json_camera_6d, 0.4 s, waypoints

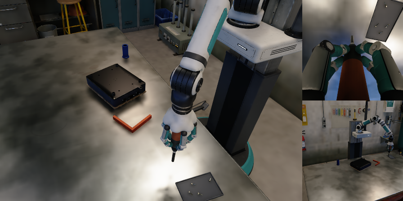R 86 136 759, -3 76 65, -40 59 -70, 30, tips 0 -23 146, 21 -7 146, 14 18 146, -14 19 147, -22 -7 146. Base. Camera 773, 2 -76 -65
{"arm": {"position": [0.086, 0.136, 0.759], "rotation": [0.915, 0.284, -0.285, -0.401, 0.588, -0.702], "gripper": 0.030, "thumb": [0.000, -0.023, 0.146], "index": [0.021, -0.007, 0.146], "middle": [0.014, 0.018, 0.146], "ring": [-0.014, 0.019, 0.147], "little": [-0.022, -0.007, 0.146]}, "base": [0.000, 0.000, 0.000]}

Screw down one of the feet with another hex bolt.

{"arm": {"position": [0.142, 0.195, 0.710], "rotation": [0.871, 0.340, -0.354, -0.490, 0.555, -0.673], "gripper": 0.016, "thumb": [-0.001, 0.000, 0.133], "index": [-0.009, 0.001, 0.125], "middle": [-0.005, -0.006, 0.126], "ring": [0.006, -0.008, 0.125], "little": [0.010, 0.004, 0.125]}, "base": [0.000, 0.000, 0.000]}
